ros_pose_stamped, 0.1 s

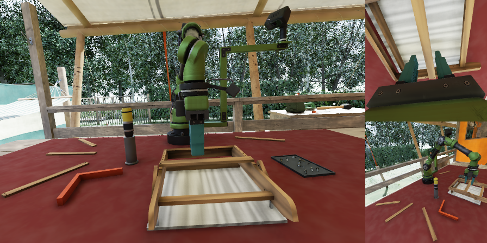R 466 52 115, 0 0 -100, 100 6 0, 40. Camera 864 39 243, -99 -4 -16, -4 100 -5
pose: {position: {x: 0.4655, y: 0.0524, z: 0.1149}, orientation: {x: -0.687, y: -0.726, z: -0.002, w: 0.001}}
gripper: {position: 0.0404}

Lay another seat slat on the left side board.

pose: {position: {x: 0.4601, y: 0.0113, z: 0.1249}, orientation: {x: -0.691, y: -0.723, z: 0.002, w: 0.003}}
gripper: {position: 0.0437}
